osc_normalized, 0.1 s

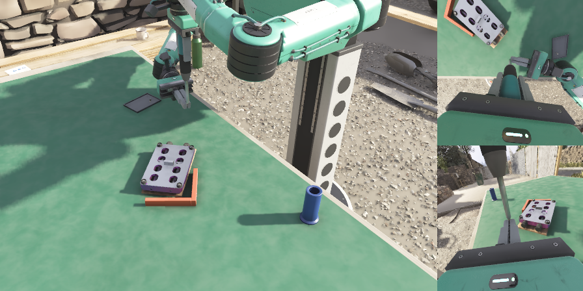R 419 -83 867, 17 97 -17, 99 -17 0, 2. L 423 -70 1039, -1 0 -100, -16 -99 0, 34. Base. Camera 975 887 1527, -46 -66 -59, -82 57 0

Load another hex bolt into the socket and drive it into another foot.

[0.000, 0.003, 0.006, 0.000, 0.000, 0.000, 1.00, 0.000, 0.000, 0.000, 0.000, 0.000, 0.000, 0.56, 0.000, 0.000, 0.000]
